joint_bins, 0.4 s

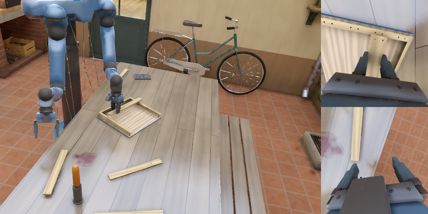R joints 45 22 100 0 -98 -10, 468 -605 111, 29 -29 -91, -58 -81 7, 94. L joints -38 38 71 0 -108 126, 522 -133 78, 0 0 -100, -100 4 0, 34. Torso joints 598. Base. Camera 1525 -1206 1065, -44 72 -54, 81 58 12

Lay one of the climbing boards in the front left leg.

128 128 128 128 128 128 255 126 130 117 128 137 130 0 128 128 128 128
